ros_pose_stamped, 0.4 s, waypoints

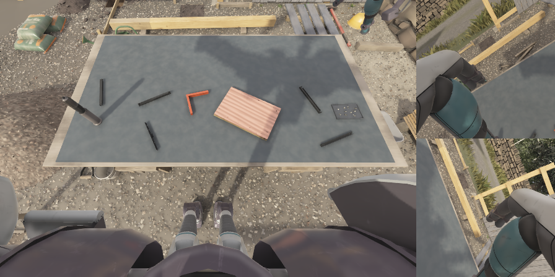R 728 -502 408, 37 -36 -86, 86 48 17, 119, tips 21 -14 152, 30 130 154, 6 130 154. L 645 226 629, 0 0 -100, -100 0 0, 119, tips 21 14 152, 30 -130 154, 6 -130 154. Base. Head 0 68. Camera 130 0 725, 38 0 -93, 0 -100 0
right_pose: {position: {x: 0.7283, y: -0.5017, z: 0.4079}, orientation: {x: 0.507, y: 0.819, z: -0.060, w: 0.261}}
right_gripper: {position: 0.1190}
right_thumb: {thumb_x: 0.0214, thumb_y: -0.0135, thumb_z: 0.1519}
right_index: {index_x: 0.0299, index_y: 0.1296, index_z: 0.1536}
right_middle: {middle_x: 0.0058, middle_y: 0.1303, middle_z: 0.1545}
left_pose: {position: {x: 0.6447, y: 0.2259, z: 0.6289}, orientation: {x: -0.706, y: 0.708, z: 0.001, w: 0.001}}
left_gripper: {position: 0.1190}
left_thumb: {thumb_x: 0.0214, thumb_y: 0.0135, thumb_z: 0.1519}
left_index: {index_x: 0.0299, index_y: -0.1296, index_z: 0.1536}
left_middle: {middle_x: 0.0058, middle_y: -0.1301, middle_z: 0.1545}
base: {forward: 0.0000, left: 0.0000, turn_left: 0.000}
head: {pan: 0.002, tilt: 1.185}

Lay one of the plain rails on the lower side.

right_pose: {position: {x: 0.6832, y: -0.5149, z: 0.3495}, orientation: {x: 0.600, y: 0.799, z: -0.006, w: 0.030}}
right_thumb: {thumb_x: 0.0213, thumb_y: -0.0134, thumb_z: 0.1520}
right_index: {index_x: 0.0300, index_y: 0.1295, index_z: 0.1536}
right_middle: {middle_x: 0.0057, middle_y: 0.1302, middle_z: 0.1545}
left_pose: {position: {x: 0.6447, y: 0.2259, z: 0.6282}, orientation: {x: -0.706, y: 0.708, z: 0.001, w: 0.000}}
